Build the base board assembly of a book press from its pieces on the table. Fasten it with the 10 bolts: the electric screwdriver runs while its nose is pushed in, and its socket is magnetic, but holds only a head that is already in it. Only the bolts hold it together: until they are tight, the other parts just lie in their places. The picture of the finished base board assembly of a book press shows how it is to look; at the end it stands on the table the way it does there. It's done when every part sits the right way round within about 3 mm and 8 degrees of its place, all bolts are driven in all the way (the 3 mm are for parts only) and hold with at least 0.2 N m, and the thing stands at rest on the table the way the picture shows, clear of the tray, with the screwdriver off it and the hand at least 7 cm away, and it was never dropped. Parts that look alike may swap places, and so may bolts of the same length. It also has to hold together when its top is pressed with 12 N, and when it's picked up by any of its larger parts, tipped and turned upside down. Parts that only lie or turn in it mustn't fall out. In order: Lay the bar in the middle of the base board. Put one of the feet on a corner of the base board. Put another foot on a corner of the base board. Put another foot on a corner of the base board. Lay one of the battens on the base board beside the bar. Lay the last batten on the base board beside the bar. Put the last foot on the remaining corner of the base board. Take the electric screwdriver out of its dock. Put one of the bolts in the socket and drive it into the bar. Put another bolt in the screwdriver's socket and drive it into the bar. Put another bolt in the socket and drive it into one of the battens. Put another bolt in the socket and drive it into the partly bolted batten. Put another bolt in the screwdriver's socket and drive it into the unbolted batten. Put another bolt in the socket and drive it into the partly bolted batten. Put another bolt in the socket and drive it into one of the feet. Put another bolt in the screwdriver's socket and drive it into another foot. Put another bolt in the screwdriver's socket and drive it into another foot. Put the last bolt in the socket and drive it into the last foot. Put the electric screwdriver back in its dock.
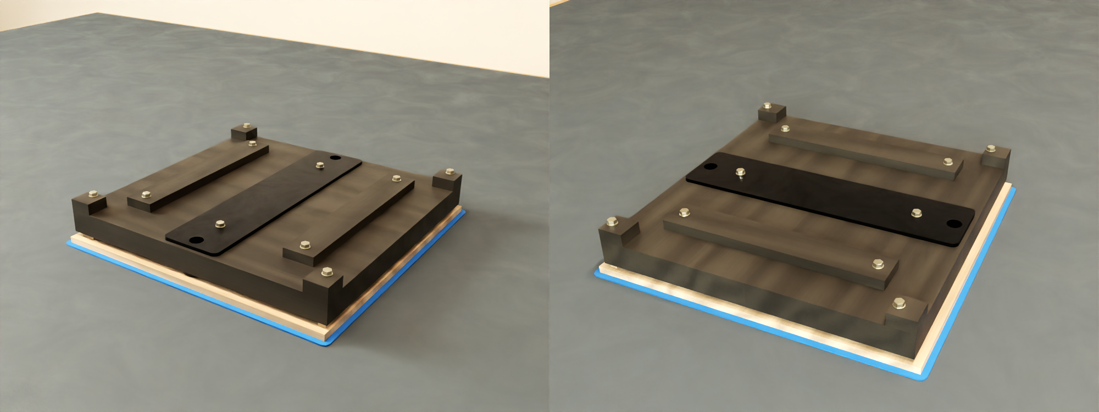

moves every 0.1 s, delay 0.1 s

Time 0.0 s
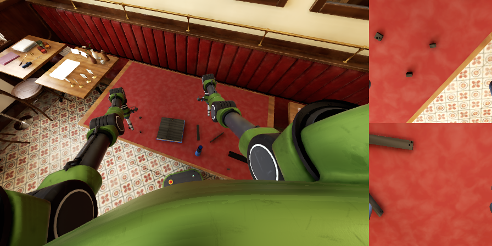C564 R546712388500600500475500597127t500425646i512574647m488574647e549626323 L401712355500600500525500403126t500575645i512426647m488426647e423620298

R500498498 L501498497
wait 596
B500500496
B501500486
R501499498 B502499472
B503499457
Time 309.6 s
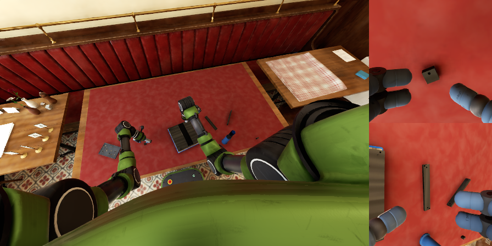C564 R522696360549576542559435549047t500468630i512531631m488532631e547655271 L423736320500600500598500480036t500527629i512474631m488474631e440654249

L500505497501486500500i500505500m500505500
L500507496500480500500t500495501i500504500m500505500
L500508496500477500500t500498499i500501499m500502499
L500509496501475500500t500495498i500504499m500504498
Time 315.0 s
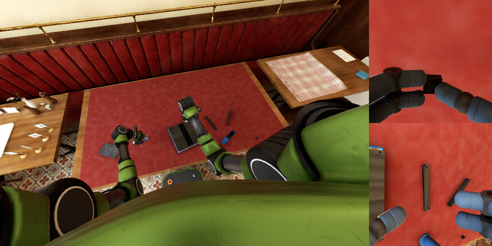C564 R522696360549576542559435549047t500468630i512531631m488532631e547655271 L423730318500600500595500530008t500513629i512488631m488488630e444656237

R500482499501500501500
R500472499502500501500
R501466499503500501500
R501468499
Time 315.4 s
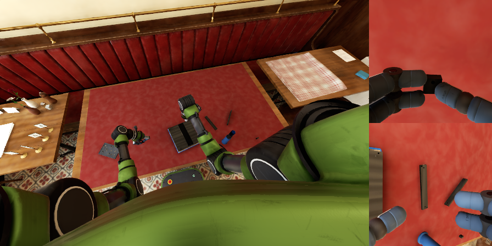C564 R522690360548576543559435548047t500468630i512531631m488532631e547655271 L423730318500600500595500530008t500513629i512488631m488488630e444656237

R501473499502500500500
R501483499
R500490499501500500500
hold
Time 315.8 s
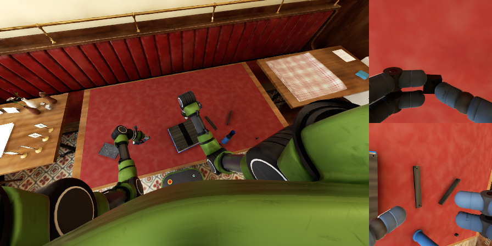C564 R522683361548575545559434547047t500468630i512531631m488532631e547655272 L423730318500600500595500530008t500513629i512488631m488488630e444656237

hold
R501499499 Lm500505498
hold
hold
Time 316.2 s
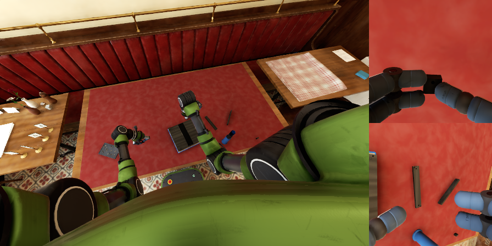C564 R522683360548575545559434547047t500468630i512531631m488532631e546655272 L423730318500600500595500530008t500513628i512488631m488488631e444656237

B500496500
Lt500492495 B500485500
B501469500
B501455500
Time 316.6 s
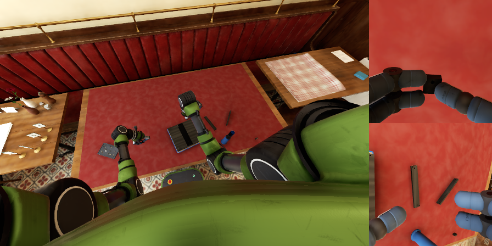C564 R524682361549575545559434547047t500468630i512531631m488532631e550655273 L425730319501600500595499530008t500513628i512488631m488488631e448656238

Li500506497m500506497 B501446500
L505498500 B501442500
B501444500
B501453500
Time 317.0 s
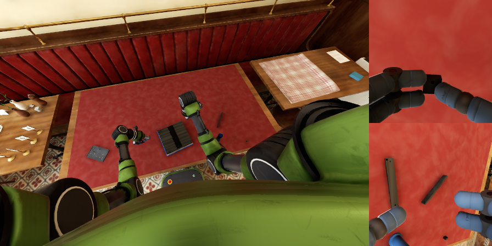C564 R522683360548576545560435547047t500468630i512531631m488532631e545655271 L422729318500600500595500530008t500513628i512488631m488488631e442656237

B501466500
B501483500
hold
hold
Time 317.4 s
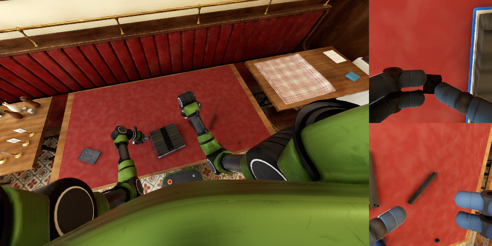C564 R520683360548576545560435547047t500468630i512531631m488532631e544655271 L421729318500600500595500530008t500513628i512488631m488488631e441656236

hold
hold
hold
hold
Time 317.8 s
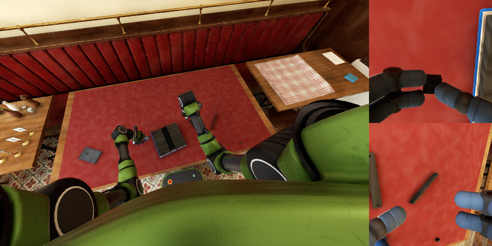C564 R523682361548575545559434547047t500468630i512531631m488532631e548655272 L424730318500600500595500530008t500513628i512488631m488488631e445656238

hold
hold
hold
hold
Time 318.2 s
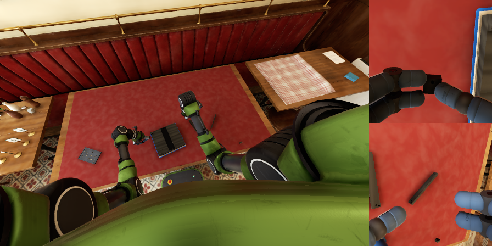C564 R522683360548575545559434547047t500468630i512531631m488532631e546655272 L423730318500600500595500530008t500513628i512488631m488488631e444656237

hold
hold
hold
hold
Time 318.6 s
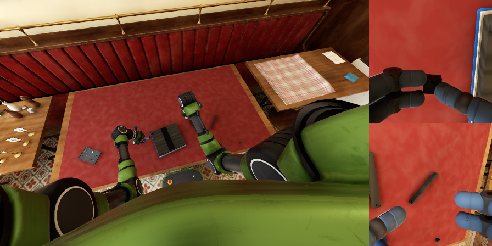C564 R522683360548575545559434547047t500468630i512531631m488532631e546655272 L423730318500600500595500530008t500513628i512488631m488488631e444656237

hold
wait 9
L501499500
L508499505
L518500512500499500500
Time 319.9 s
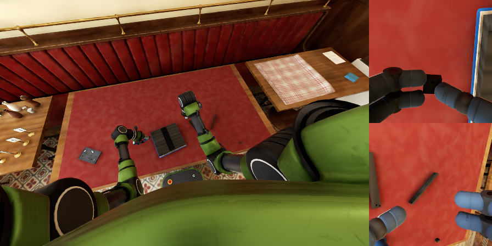C564 R522683360548575545559434547047t500468630i512531631m488532631e547655272 L423730318500600500595500530008t500513628i512488631m488488631e444656237

L532500521500498500500
L544499528500497500500
L552498534500497500500
L556498537501497500500
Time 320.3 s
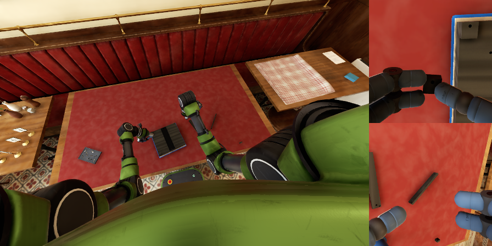C564 R522683360548575545559434547047t500468630i512531631m488532631e547655272 L432730325500600500595500532008t500513628i512488631m488488631e444656239

L557499538501497499500
L557499539501497499500
L557500539501496499500
L557500539
